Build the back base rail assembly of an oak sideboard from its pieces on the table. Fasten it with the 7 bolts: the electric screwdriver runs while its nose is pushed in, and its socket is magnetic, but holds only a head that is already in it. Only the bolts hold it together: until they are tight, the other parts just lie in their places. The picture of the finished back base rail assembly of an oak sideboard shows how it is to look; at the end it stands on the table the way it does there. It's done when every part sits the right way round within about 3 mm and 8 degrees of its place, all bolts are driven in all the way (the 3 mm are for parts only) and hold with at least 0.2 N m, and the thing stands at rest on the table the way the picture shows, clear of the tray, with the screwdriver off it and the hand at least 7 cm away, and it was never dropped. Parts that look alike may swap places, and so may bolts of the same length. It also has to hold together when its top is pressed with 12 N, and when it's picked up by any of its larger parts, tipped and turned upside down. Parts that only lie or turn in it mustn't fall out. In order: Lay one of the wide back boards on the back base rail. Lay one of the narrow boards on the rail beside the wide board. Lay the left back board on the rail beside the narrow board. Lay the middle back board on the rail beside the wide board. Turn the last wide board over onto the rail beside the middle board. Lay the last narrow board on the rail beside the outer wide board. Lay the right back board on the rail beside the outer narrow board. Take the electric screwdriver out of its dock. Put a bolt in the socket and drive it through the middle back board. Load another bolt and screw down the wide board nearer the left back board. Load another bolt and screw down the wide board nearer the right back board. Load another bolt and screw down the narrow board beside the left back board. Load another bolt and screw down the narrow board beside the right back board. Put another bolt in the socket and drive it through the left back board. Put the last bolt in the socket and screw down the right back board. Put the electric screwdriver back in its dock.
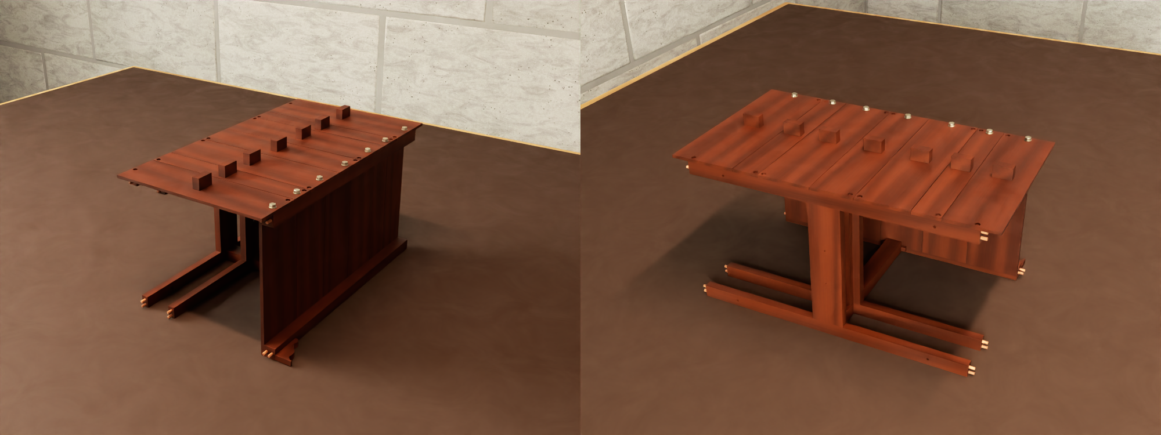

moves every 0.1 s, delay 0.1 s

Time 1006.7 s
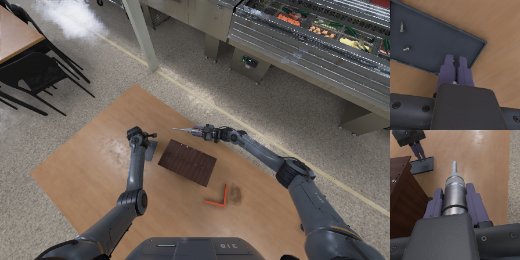C568 R495696324409534523525501597034e588625256 L412727313504600504497497600008e434645229 E500568

L501506500
L501509501
L501511501499500500500
L501510500
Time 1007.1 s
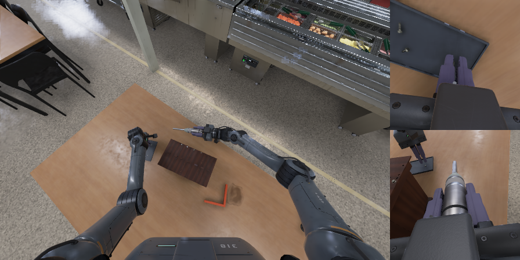C568 R495696324409534523525501597034e588625256 L412729313504600504497497600008e435645230 E500568

L501508500
L501505500
L500502501
hold
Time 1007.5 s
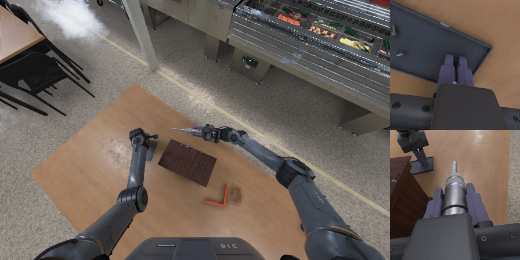C568 R495696324409534523525501597034e588625256 L412733313504600502497498600008e435644232 E500568

hold
L500501500500500500493
R500499501
hold
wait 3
